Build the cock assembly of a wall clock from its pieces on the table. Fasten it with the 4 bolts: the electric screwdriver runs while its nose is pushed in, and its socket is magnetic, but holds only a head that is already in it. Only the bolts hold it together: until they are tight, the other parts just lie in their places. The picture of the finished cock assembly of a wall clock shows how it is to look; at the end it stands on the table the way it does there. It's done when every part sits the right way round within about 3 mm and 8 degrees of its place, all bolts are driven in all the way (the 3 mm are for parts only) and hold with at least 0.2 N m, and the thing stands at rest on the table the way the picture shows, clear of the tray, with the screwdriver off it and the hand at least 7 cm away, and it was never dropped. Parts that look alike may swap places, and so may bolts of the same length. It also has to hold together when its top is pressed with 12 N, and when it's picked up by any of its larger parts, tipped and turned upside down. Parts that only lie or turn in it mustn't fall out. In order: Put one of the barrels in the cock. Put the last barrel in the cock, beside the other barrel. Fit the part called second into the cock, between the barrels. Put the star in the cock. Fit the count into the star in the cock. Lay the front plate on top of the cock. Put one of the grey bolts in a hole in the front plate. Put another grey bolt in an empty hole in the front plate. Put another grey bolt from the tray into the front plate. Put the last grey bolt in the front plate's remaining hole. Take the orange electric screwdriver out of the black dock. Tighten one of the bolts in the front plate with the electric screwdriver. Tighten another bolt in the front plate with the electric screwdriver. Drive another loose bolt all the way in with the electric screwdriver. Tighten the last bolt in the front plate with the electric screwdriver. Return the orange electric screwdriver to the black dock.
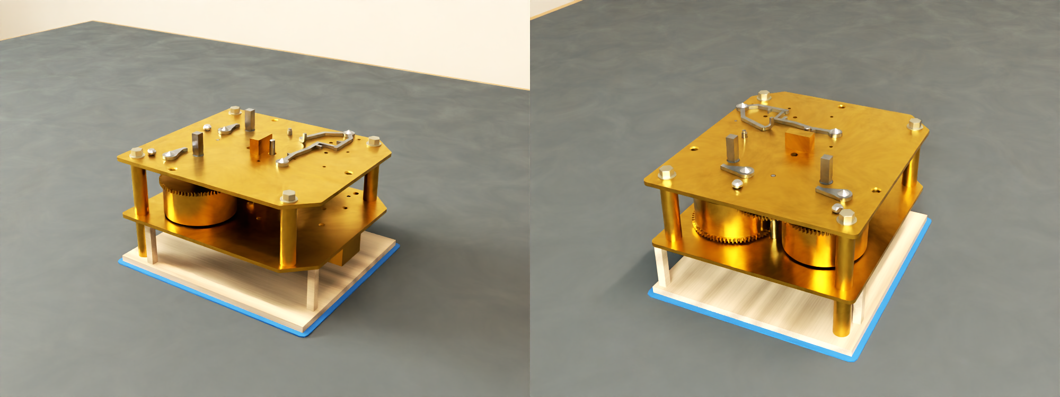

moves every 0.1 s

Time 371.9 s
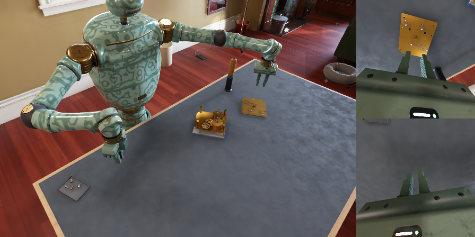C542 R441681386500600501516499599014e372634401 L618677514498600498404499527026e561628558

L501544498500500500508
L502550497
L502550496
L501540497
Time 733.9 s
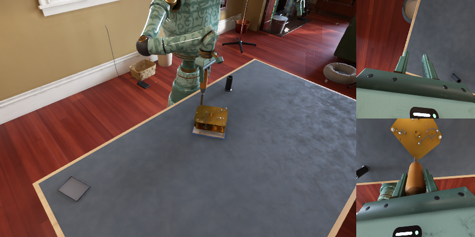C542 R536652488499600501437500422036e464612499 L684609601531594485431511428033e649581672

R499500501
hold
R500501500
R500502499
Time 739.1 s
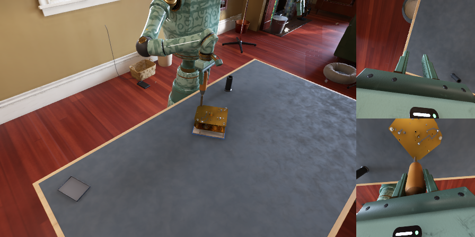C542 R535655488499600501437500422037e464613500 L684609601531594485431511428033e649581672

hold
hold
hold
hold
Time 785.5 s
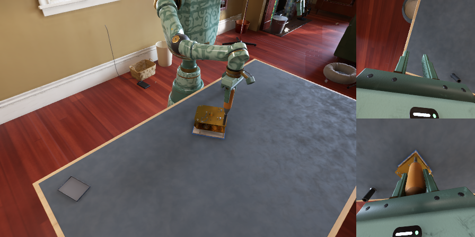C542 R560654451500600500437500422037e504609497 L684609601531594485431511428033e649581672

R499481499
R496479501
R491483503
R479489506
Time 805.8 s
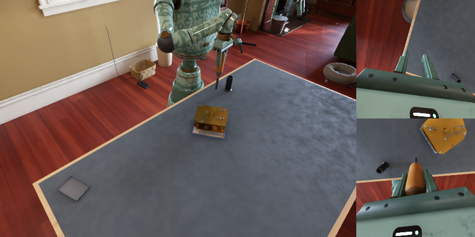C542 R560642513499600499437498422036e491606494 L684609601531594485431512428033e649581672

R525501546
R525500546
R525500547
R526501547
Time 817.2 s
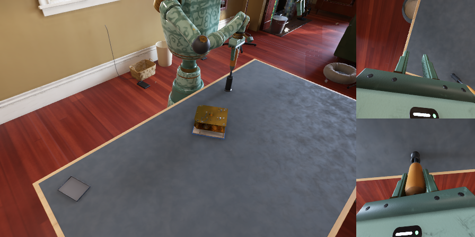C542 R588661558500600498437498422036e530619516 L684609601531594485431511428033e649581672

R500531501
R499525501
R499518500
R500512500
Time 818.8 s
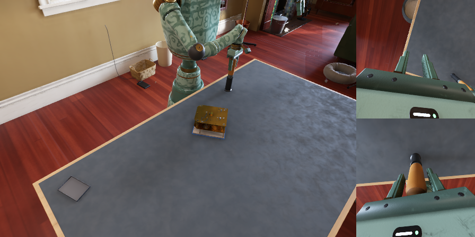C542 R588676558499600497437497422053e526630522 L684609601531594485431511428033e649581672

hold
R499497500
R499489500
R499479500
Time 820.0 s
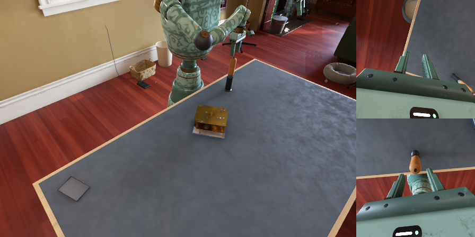C542 R588652559500600497437498422053e532612513 L684609601531594485431511428033e649581672

hold
hold
hold
hold
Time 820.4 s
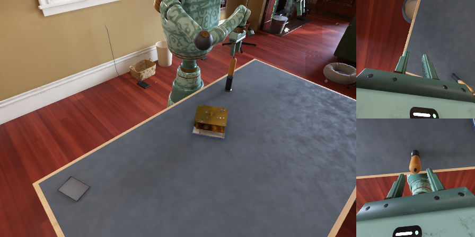C542 R588652559500600497437498422053e532612513 L684609601531594485431511428033e649581672

hold
hold
hold
hold
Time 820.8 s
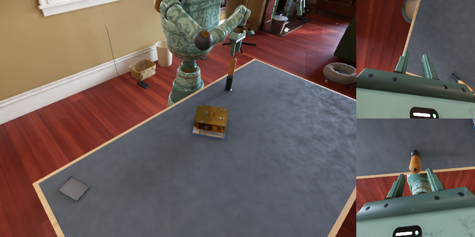C542 R588652559500600497437498422053e532612513 L684609601531594485431511428033e649581672

done
